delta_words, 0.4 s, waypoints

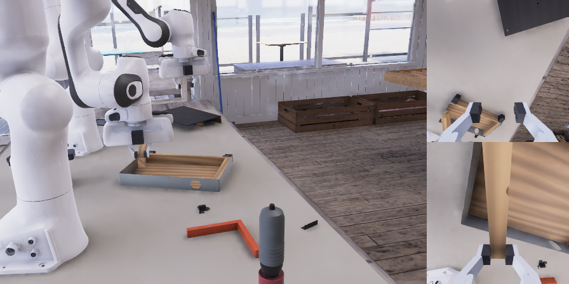R -230 386 1102, 0 100 0, 99 0 12, 18. L -120 263 1560, 0 100 -1, 93 0 38, 44. Camera 486, -1 31 95, 100 4 0

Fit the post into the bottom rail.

R down 40 away 4 tipnear 1 close 18 L right 0 tipaway 0
